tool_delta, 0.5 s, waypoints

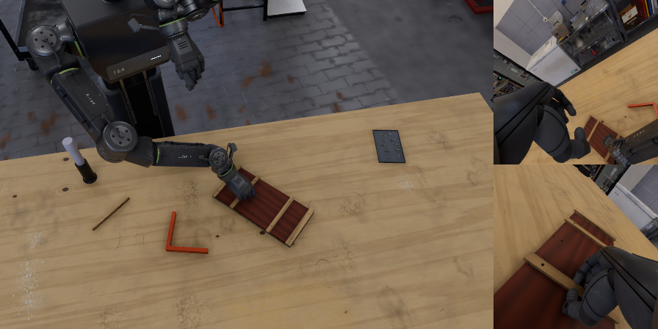R 6 1186 664, 9 99 11, 78 0 -62, 3, tips 15 27 90, 16 48 92, 5 37 57, -8 35 51, -18 34 46. L -140 691 684, 0 100 0, -51 0 86, 11, tips 14 -23 90, 14 -56 92, 5 -36 62, -9 -34 55, -18 -33 50. Base. Camera 1200, 1 84 55, 100 -1 0

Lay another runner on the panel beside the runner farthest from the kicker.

R501499491500500500498t500503499i501496498m500500500r500500500l500500500 L500500500500500500501t500500500i500501499m500500500r500500500l500500500 B500500500
